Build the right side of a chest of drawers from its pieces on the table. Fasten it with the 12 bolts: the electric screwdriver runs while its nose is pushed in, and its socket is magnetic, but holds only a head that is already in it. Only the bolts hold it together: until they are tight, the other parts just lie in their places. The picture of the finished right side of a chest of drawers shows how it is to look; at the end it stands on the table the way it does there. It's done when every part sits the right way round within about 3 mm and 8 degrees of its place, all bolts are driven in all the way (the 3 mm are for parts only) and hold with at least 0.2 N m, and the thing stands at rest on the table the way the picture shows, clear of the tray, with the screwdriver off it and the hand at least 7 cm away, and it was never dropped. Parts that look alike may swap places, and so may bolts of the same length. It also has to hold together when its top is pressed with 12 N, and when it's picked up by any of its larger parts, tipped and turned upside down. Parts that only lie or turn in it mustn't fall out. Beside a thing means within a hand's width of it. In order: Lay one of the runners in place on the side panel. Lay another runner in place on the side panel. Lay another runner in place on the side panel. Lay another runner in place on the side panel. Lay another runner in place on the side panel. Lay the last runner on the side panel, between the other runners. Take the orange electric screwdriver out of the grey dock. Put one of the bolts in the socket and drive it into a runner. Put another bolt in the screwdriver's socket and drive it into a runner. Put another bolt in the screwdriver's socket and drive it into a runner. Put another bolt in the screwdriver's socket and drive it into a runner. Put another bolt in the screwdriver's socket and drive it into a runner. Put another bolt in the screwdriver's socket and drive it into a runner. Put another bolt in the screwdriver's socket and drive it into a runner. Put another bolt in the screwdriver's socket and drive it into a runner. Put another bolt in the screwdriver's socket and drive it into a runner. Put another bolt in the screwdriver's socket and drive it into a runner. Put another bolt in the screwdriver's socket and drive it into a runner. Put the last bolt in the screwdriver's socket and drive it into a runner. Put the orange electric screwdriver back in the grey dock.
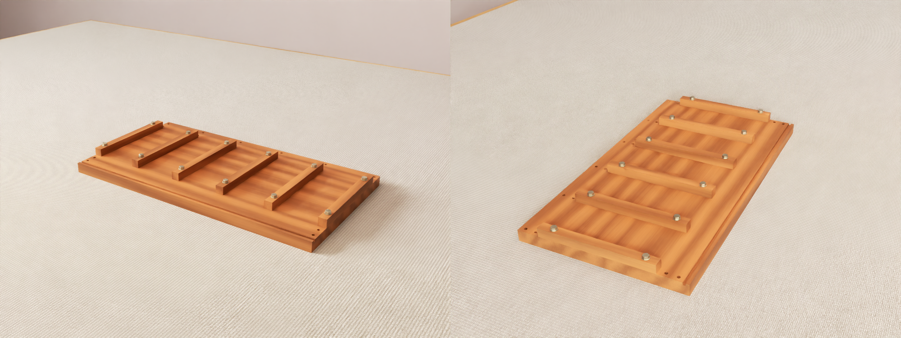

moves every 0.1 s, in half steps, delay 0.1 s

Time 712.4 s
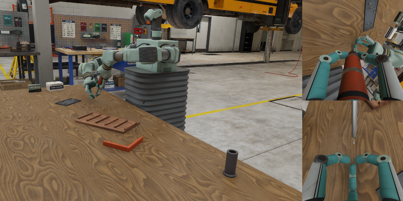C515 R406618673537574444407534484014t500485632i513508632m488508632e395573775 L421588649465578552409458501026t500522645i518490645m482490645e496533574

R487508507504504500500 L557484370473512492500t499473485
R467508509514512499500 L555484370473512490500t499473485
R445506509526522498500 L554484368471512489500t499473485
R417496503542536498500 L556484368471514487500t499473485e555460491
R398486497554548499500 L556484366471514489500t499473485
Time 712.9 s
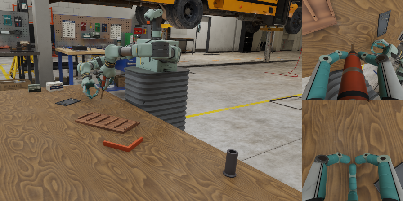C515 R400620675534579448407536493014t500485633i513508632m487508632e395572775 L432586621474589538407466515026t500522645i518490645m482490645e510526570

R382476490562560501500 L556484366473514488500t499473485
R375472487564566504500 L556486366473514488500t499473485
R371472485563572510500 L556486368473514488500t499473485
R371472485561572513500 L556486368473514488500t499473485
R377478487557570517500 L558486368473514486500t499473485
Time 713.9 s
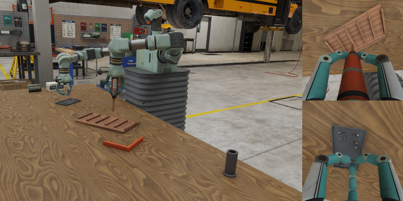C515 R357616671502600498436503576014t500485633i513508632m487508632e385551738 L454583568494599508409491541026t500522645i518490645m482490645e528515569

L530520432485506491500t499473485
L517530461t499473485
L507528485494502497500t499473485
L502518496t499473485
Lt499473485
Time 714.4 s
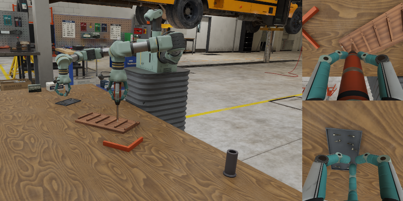C515 R356617671500600500438500579014t500485633i513508632m487508632e386551735 L459587557499600501411499545026t500522645i518490645m482490645e529516569

L502500504t499473485
Lt499473485
Lt499473485
Lt499473485
Lt499473485
Lt499473485
Lt499473485
Lt499473485
Lt499473485
Lt499473485
Lt499473485
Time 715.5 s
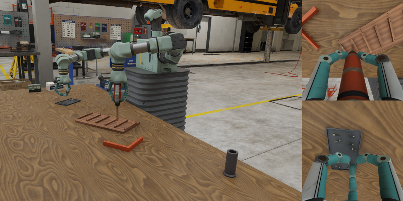C515 R356617671500600500438500578014t500485633i513508632m487508632e386551735 L459589556499600500411499545026t500522645i518490645m482490645e528517568

Lt499473485
Lt499473485
Lt499473485
Lt499473485
Lt499473485
Lt499473485
Lt499473485
Lt499473485
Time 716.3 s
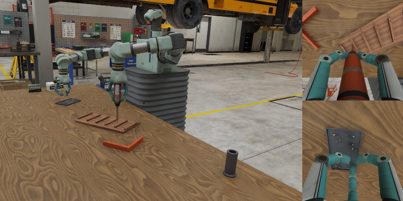C515 R356617671500600500438500578014t500485633i513508632m487508632e386551735 L459589556499600500411499545026t500522645i518490645m482490645e528517568

Lt499473485
Lt499473485
Lt499473485
Lt499473485
Lt499473485
Lt499473485
Lt499473485
Lt499473485
Lt499473485
Lt499473485
Lt499473485
L500496502t499473485
L498498502t499473485
L496502500t499473485
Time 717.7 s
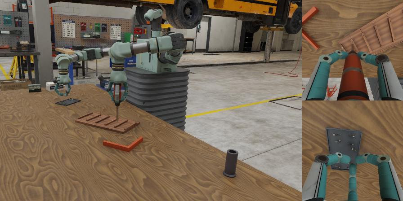C515 R356617671500600500438500578014t500485633i513508632m487508632e386551735 L459589556499600500411499545026t500522645i518490645m482490645e528517568

L494504499t499473485
L496506500t499473485
L496504502t499473485
Lt499473485
Lt499473485m537519469
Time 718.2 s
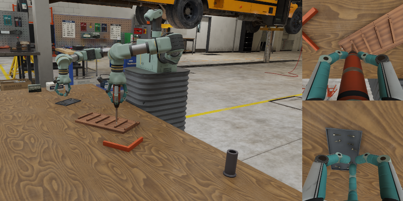C515 R356617671500600500438500578014t500485633i513508632m487508632e386551735 L458591556499600500411499545026t500522645i518490645m482490645e527518568

Lt499473485
Lt499473485
Lt499473485
Lt499473485
Lt499473485
Lt499473485i464519470
Lt499473485
L504498502t499473485
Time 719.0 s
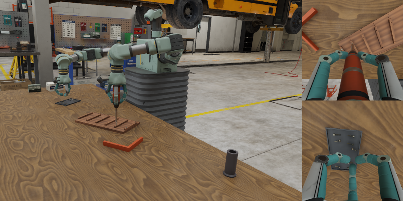C515 R356617671500600500438500578014t500485633i513508632m487508632e386551735 L458591556499600500411499545026t500522645i518490645m482490645e527518568

L504502504t499473485
L504504504t499473485
L502502504t499473485
L500498502t499473485
Lt499473485
Lt499473485
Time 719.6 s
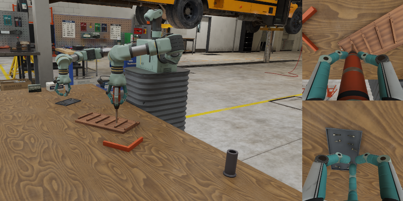C515 R356617671500600500438500578014t500485633i513508632m487508632e386551735 L458592556499600500411499545026t500522645i518490645m482490645e527519568

Lt499473485
Lt499473485
Lt499473485
Lt499473485
Lt499473485
Lt499473485
Lt499473485
Lt499473485
Lt499473485
Lt499473485
Lt499473485
Lt499473485
Lt499473485
Lt499473485
Lt499473485
Lt499473485
Lt499473485
Lt499473485
Lt499473485
Lt499473485m538518469
Lt499473485
Lt499473485
Lt499473485
Lt499473485
Lt499473485
Lt499473485
Lt499473485
Lt499473485
Lt499473485
Lt499473485
Lt499473485
Lt499473485
Lt499473485
Lt499473485
Lt499473485
Lt499473485
Lt499473485
Lt499473485
Lt499473485
Lt499473485
Lt499473485
Lt499473485
Lt499473485
Lt499473485
Lt499473485
Lt499473485
Lt499473485
L502498504t499473485
L502502504t499473485
L502506504t499473485
L502506502t499473485
Lt499473485
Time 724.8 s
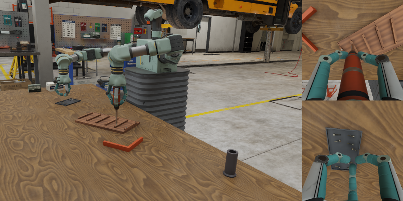C515 R356617671500600500438500578014t500485633i513508632m487508632e386551735 L458593556499600500411499545026t500522645i518490645m482490645e527519568

Lt499473485
L502496504t499473485
Lt499473485
Lt499473485
Lt499473485
Lt499473485
Lt499473485
L502498502t499473485
L502502502t499473485
L502506502t499473485
L500510502t499473485
L500512502t499473485
